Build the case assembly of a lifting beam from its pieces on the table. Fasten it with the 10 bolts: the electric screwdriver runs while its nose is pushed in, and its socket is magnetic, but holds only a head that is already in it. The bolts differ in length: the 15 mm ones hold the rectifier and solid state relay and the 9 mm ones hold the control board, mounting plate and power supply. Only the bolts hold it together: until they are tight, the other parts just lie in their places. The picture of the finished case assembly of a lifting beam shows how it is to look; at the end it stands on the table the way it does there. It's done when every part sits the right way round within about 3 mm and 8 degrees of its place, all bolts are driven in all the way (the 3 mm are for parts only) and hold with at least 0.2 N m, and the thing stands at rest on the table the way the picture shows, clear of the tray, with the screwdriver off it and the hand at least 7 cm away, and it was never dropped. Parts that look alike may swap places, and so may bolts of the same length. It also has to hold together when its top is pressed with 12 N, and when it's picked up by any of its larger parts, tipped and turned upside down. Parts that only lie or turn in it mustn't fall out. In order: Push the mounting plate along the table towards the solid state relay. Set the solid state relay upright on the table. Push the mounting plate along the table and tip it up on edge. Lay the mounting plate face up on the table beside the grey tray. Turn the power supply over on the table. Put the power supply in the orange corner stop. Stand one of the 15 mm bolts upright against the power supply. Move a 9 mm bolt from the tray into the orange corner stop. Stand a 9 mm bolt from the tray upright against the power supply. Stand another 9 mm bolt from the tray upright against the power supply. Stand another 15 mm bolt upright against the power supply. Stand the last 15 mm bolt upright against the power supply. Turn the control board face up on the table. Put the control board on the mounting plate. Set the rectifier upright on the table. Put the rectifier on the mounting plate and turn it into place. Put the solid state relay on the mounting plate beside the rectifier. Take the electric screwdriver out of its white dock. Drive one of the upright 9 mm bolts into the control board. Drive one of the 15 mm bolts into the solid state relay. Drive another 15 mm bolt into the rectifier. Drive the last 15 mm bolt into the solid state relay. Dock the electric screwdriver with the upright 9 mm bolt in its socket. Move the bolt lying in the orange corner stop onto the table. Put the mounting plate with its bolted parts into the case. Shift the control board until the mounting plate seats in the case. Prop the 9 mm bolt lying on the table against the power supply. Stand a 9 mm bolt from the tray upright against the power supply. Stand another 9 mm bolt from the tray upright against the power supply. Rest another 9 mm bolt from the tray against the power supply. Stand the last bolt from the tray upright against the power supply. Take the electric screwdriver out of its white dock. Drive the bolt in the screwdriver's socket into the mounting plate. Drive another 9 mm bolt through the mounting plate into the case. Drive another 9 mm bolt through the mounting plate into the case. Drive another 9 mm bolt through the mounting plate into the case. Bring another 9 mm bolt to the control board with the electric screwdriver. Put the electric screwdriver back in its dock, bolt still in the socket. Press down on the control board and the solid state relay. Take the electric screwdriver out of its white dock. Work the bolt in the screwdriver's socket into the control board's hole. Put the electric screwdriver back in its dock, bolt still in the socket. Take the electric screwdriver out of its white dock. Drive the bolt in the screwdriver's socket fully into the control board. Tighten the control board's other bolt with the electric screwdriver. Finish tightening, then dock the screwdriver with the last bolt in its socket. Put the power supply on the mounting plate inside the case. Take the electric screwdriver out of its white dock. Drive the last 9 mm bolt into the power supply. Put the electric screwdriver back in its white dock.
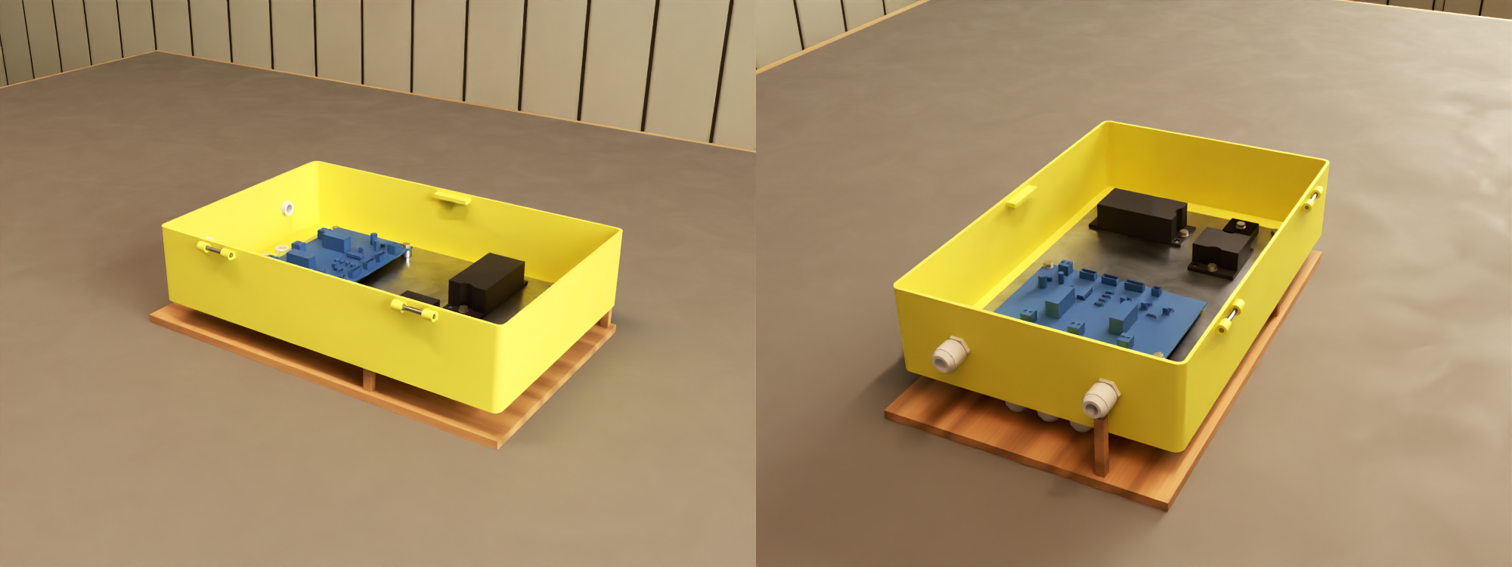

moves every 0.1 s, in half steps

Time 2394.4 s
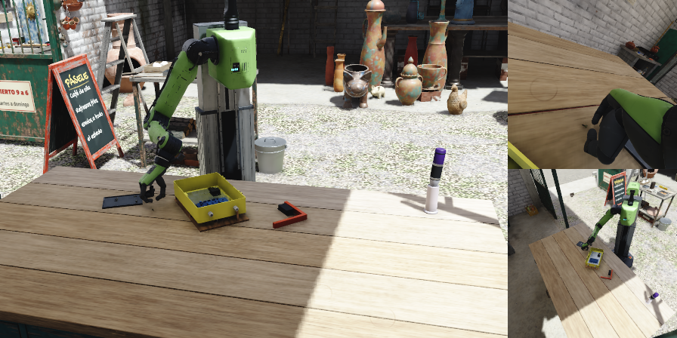C521 R403699687508599487417499444003t517534606i518560608m507543574r490540566e394648778

R501506502
hold
hold
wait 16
R500500496
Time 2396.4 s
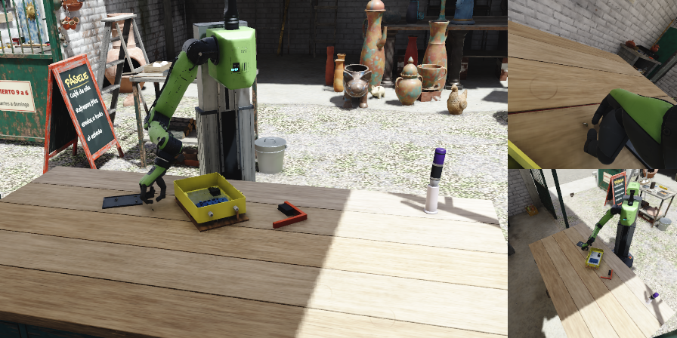C521 R403699687508599487417500445003t517534606i518560608m507543574r490540566e394649778

R498502492
R497514488502500499500
R497528488501500497500
R497526488
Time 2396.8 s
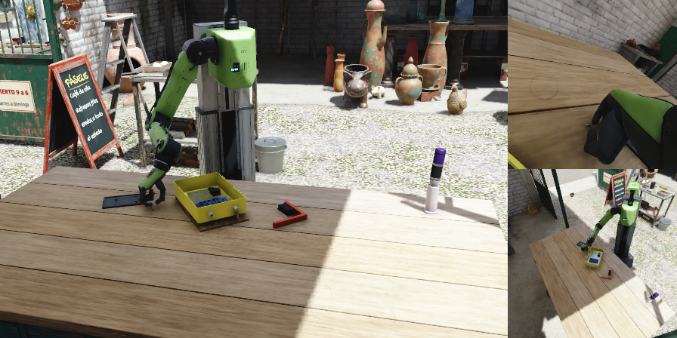C521 R403702685509599488417501445003t517534606i518560608m507543574r490540566e396649776

R497514488
R498508490500500500500
R498508490
R499508494500500500500
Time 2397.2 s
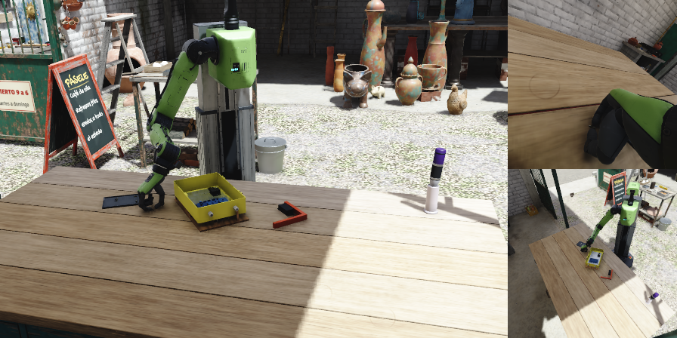C521 R402705683510599488417502444003t517534606i518560608m507543574r490540566e398650774

R498508496
R500508500500500500500
R500508500
hold
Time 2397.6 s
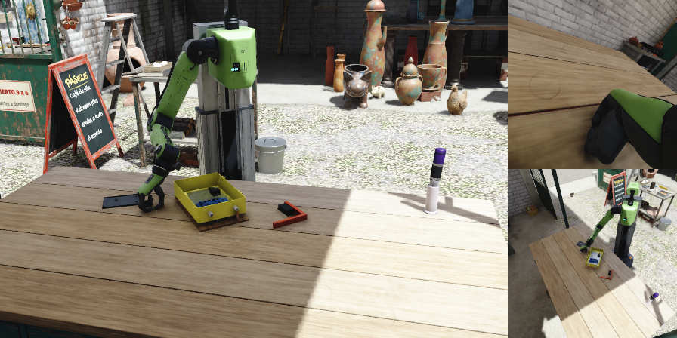C521 R402706682511599488417502444003t517534606i518560607m507543574r490540566e398650774

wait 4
Rt500502501i500498501
Rt500502500i500499500
Rt501505499i501497499m500500498r500500497
Rt501506498i501495498m500500497
